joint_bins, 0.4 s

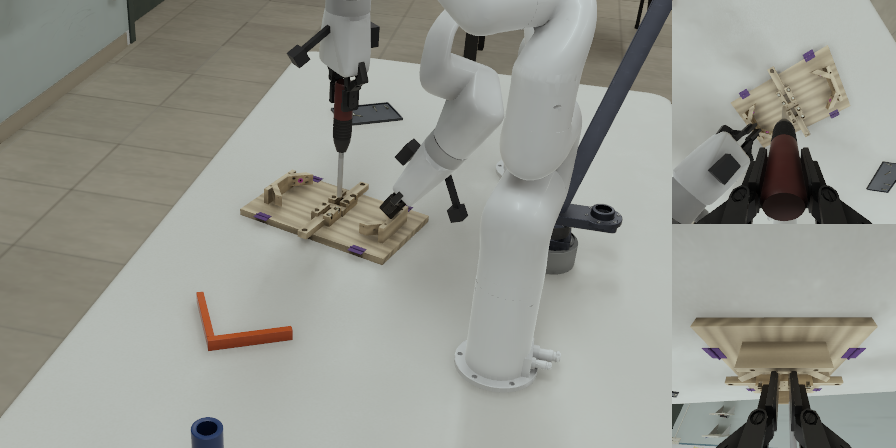R joints 11 12 60 140 -61 52 -45, 281 11 75, 52 -16 -84, 29 96 0, 11. L joints 9 -1 36 112 1 69 89, 390 -8 266, 0 0 -100, 69 -72 0, 34. Camera 65 1464 896, 19 -84 -51, -97 -24 4

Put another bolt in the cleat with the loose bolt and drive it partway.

128 128 128 128 128 128 128 32 128 128 128 129 128 127 127 0
